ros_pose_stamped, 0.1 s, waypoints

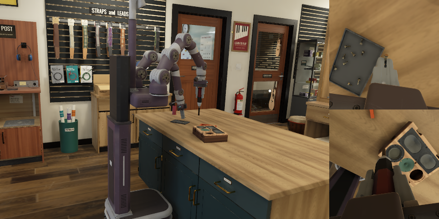R 460 -49 282, 0 0 -100, 70 -72 0, 31. L 470 204 68, 23 1 -97, -64 -75 -16, 2. Base. Camera -626 -1690 554, 43 88 -19, 90 -43 3
right_pose: {position: {x: 0.4598, y: -0.0485, z: 0.2816}, orientation: {x: 0.926, y: 0.377, z: -0.001, w: 0.001}}
right_gripper: {position: 0.0314}
left_pose: {position: {x: 0.4700, y: 0.2037, z: 0.0676}, orientation: {x: -0.930, y: 0.348, z: -0.110, w: 0.044}}
left_gripper: {position: 0.0017}
base: {forward: 0.0000, left: 0.0000, turn_left: 0.000}

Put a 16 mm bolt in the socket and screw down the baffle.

right_pose: {position: {x: 0.4592, y: -0.0487, z: 0.2820}, orientation: {x: 0.925, y: 0.379, z: 0.000, w: 0.001}}
right_gripper: {position: 0.0000}
left_pose: {position: {x: 0.4699, y: 0.1863, z: 0.0710}, orientation: {x: -0.929, y: 0.337, z: -0.143, w: 0.053}}
left_gripper: {position: 0.0000}
base: {forward: -0.0001, left: 0.0001, turn_left: 0.000}
